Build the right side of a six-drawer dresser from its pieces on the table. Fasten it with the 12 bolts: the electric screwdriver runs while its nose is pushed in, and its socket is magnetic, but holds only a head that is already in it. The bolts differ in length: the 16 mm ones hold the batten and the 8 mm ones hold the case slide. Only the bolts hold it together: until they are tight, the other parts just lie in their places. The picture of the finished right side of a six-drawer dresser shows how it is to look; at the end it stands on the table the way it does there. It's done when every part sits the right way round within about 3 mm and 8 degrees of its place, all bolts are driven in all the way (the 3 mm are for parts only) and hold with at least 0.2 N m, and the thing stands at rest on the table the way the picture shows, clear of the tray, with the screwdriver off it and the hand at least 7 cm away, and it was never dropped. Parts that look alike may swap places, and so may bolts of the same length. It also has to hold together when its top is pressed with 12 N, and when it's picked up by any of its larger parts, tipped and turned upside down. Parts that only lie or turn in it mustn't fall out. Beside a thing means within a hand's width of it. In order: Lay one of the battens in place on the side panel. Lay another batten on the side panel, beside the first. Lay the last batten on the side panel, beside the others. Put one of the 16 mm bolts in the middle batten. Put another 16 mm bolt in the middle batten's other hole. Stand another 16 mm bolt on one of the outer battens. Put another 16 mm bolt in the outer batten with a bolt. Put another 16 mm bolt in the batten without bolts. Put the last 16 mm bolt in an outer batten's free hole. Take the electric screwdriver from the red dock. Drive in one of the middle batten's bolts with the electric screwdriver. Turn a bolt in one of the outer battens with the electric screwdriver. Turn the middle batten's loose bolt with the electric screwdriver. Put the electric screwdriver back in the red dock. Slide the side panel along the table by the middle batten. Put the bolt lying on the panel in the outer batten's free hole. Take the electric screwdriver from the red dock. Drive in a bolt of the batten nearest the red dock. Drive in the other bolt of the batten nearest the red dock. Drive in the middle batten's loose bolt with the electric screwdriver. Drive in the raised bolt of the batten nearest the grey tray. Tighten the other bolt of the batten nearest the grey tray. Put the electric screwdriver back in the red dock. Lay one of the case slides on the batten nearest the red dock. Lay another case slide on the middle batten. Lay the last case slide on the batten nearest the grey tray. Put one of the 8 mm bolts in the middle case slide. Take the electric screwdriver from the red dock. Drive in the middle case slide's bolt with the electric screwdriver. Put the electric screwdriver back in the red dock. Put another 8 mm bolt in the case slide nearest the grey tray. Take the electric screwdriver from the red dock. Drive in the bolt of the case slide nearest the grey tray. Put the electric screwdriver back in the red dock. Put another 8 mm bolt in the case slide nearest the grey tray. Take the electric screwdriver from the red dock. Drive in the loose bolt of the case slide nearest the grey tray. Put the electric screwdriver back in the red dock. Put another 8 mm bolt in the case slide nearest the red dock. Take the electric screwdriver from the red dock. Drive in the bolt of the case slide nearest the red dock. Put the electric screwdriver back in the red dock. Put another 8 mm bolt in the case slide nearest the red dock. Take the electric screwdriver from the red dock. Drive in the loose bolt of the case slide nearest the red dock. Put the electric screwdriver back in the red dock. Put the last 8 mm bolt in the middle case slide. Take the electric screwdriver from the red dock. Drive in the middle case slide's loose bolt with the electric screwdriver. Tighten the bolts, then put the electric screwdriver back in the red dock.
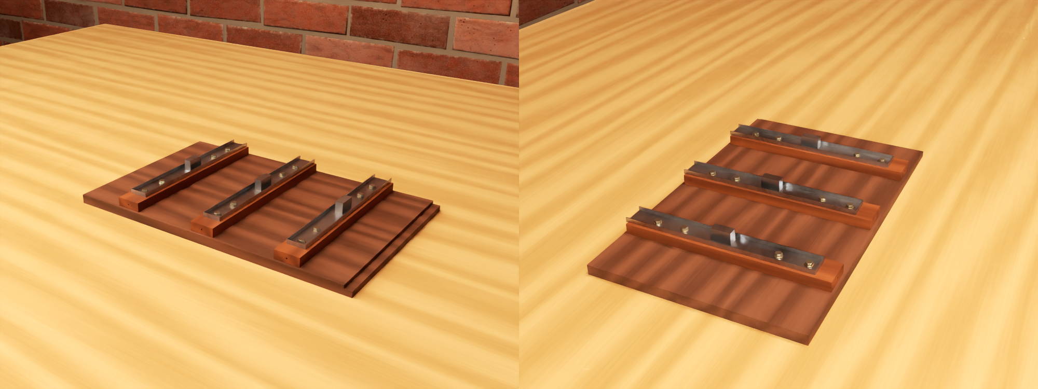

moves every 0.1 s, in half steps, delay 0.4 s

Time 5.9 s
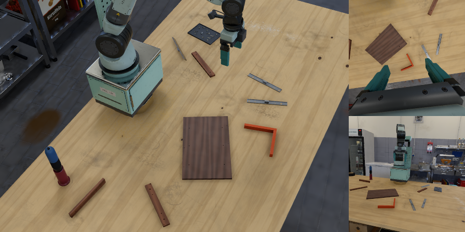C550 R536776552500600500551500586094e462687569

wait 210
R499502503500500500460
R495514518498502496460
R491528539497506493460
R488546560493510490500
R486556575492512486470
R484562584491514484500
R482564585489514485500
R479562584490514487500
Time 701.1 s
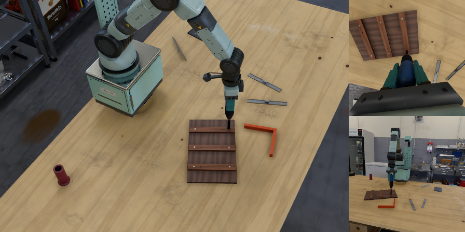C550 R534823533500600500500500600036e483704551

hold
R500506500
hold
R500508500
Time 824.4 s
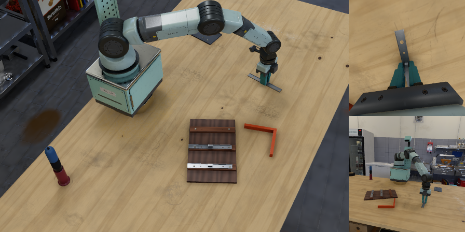C550 R580865601501600500564500576009e517757582

hold
R500500500500500500497
hold
hold
hold
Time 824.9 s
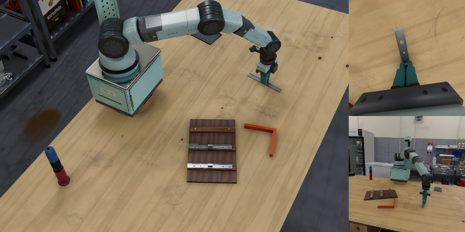C550 R580865601501600500564500576007e517757582

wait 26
R500496500
R500478500
R498458496
R494446483500496500500
R483446464501492502500e488444464
R473448435501488502500
R461456415500486500500
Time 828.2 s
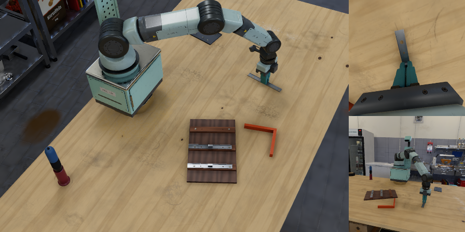C550 R580863601500600500564500576007e517756582

R452462410500482500500
R443466405498480501500
R440472411499480503500
R436476408501480502500e461448430
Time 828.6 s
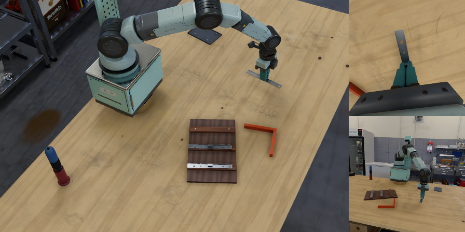C550 R577852594500600500560500580007e514744576

R433482412500480500500
R428486414500480500500
R422490417500478500500
R422496421501478502500
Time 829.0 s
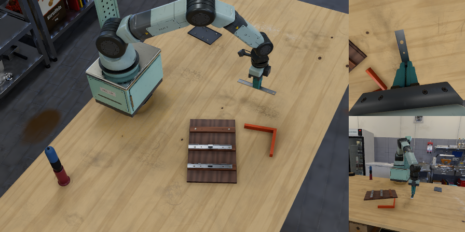C550 R566845575500600499549500587007e507730563

R418504426499478503500e456474443
R415510429498478501500
R410518433500478500500
R411522440500478500500
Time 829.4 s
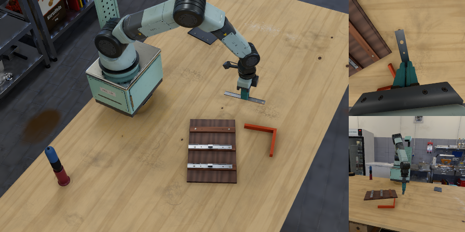C550 R551842557501600500536500593007e498721550

R416528451501480502500
R427532461501482502500
R449538475500488500500
R467542485498492501500
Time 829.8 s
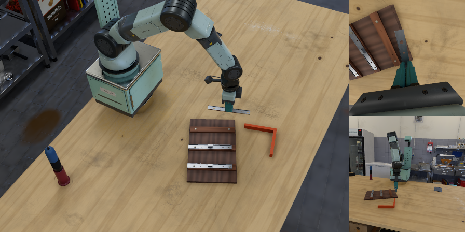C550 R533844543501600500520500598007e490716539

R486540493
R497530497
R499516498
hold
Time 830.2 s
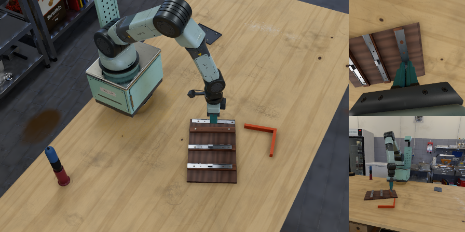C550 R518850535501600500508500600007e486717533

hold
R501500502
hold
hold
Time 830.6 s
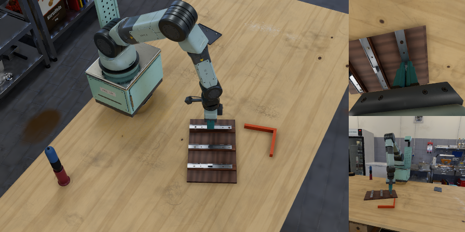C550 R516857534500600500506500600007e490721534

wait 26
R500502500
R500508500
R500510500500498500500
R498510501
hold
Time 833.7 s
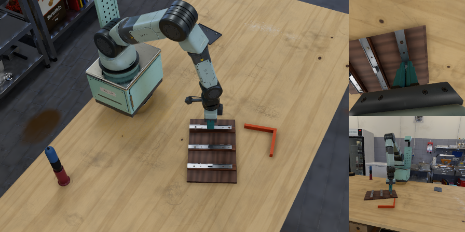C550 R516857534500600499506501600007e490721534

R500504500
R500504500
R500508500
R500508500
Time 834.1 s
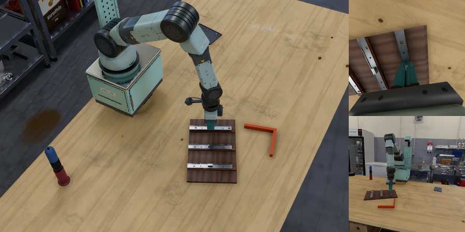C550 R516859534500600499505501600007e491722534

R500504500
hold
hold
hold
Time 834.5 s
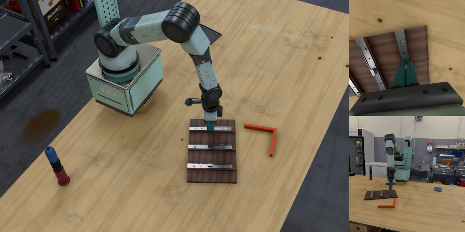C550 R516860534500600499506501600007e492723534

hold
hold
R499504498
R498504496
hold
R498504496
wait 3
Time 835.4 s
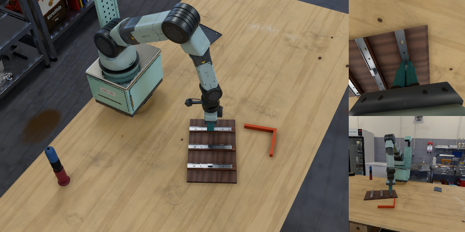C550 R516860534500600500505500600007e492723534

hold
R499504498
R499504503500498500500
R500506504
R500506504500504500500
hold
R499504503500500500500
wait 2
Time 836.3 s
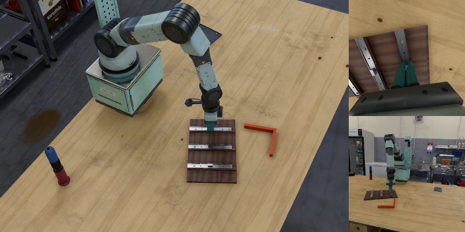C550 R516860534500600500505500600007e492723534

hold
hold
hold
hold
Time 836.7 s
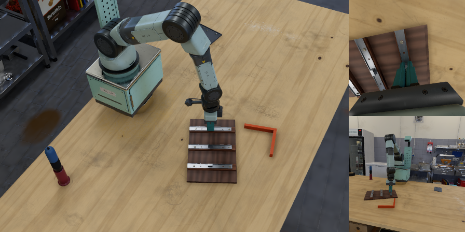C550 R516860534500600499506501600007e493723535

hold
hold
hold
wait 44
R500502500
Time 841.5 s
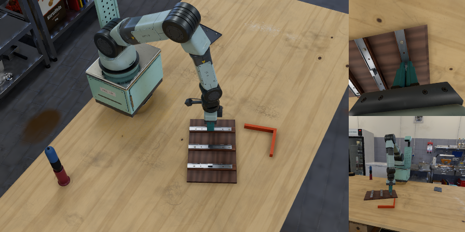C550 R516860534500600499506501600007e493723535

R500502500500500500511
hold
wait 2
R501492502
R499472503
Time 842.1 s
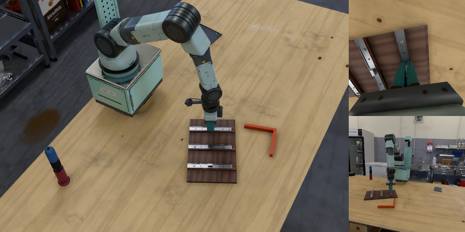C550 R516860534500600499506501600015e493723535

R501454513500498500494
R505452531500494500500
R511458559502492499500
R516466583502490499496
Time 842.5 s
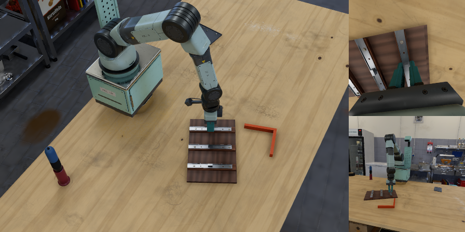C550 R516859534500600499506501600018e492723535

R519472604500488500500
R519478608499486498500e518482573
R518482613499486498500
R517486609500486500500
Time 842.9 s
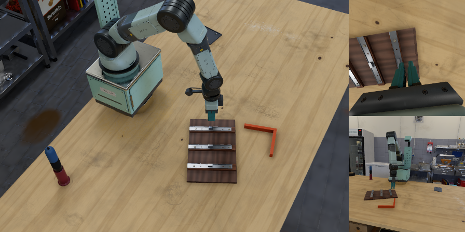C550 R518850543501600500502500600009e489716539

R517488613502486499500
R516490612502488499500
R514492612502488499500
R510494614500486500500
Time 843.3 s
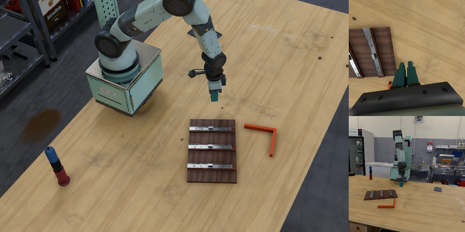C550 R522845565501600499492501600009e492711553

R509496612499486498500
R507496611501488497500
R506498609502488499500
R504500610502488499500
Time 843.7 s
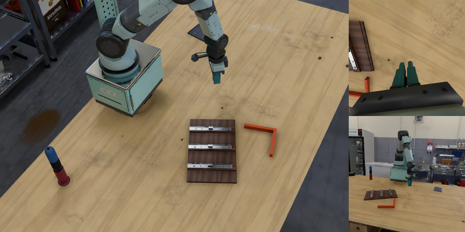C550 R525843588502600500483500599009e495710568

R503504613502486499500
R502506616500486500500
R500508615500488500500e507528563
R497506614501488497500
